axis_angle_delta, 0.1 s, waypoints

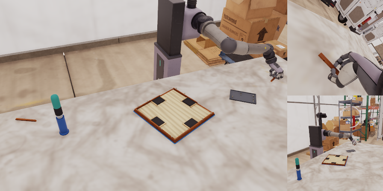R 390 -541 20, 0 1 -100, 38 -92 -1, 1, tips 15 30 90, 16 49 91, 5 38 53, -8 36 47. Base. Camera -855 -1491 914, 28 74 -61, 94 -35 0

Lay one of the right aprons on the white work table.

position: 2.3 3.9 0.0; rotation: -0.04 0.02 -1.00 10.9; gripper: 0.0; thumb: 0.0 0.5 -0.3; index: 0.1 -0.5 -0.3; middle: 0.0 0.0 0.0; ring: 0.0 0.0 0.0
base: 0.0 0.0 0.0
